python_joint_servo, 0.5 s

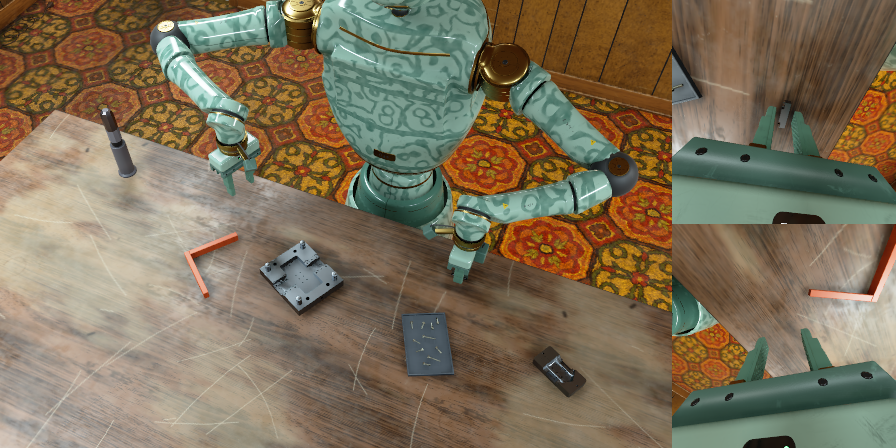R joints 98 61 -92 124 119 -105 26, 427 -259 123, 0 0 -100, 94 -35 0, 47. L joints 72 66 -84 126 97 -96 0, 389 282 17, 0 0 -100, -100 0 0, 24. Torso joints 242. Base. Camera 1304 407 1279, -57 -27 -77, -41 91 -2
right.servo_j([1.717, 1.073, -1.600, 2.168, 2.075, -1.834, 0.455])
right.gripper.move(0.047)
left.servo_j([1.262, 1.155, -1.467, 2.199, 1.686, -1.673, -0.002])
left.gripper.move(0.024)
torso.move(0.242)
base.move(0.000, 0.000, 0.000)

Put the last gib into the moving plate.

left.servo_j([1.254, 1.154, -1.468, 2.194, 1.675, -1.665, -0.008])
left.gripper.move(0.000)
